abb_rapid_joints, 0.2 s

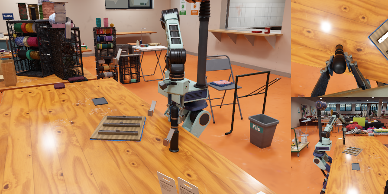R joints -50 36 14 86 -10 59 37, 313 477 164, 1 0 -100, 50 -87 1, 35. Torso joints 304. Base. Camera 880 1401 620, -39 -86 -31, -91 42 -2
MoveAbsJ [-49.9,35.7,14.2,85.9,-10.3,59.4,36.9], vmax, fine, tool0;
g_MoveTo 35.1;
Set_torso [304.5];
Set_base [0.0,0.0,0.0];

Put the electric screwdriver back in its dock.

MoveAbsJ [-49.9,35.7,14.2,85.9,-10.2,59.3,36.8], vmax, fine, tool0;
g_MoveTo 25.3;
Set_base [0.0,0.1,0.0];
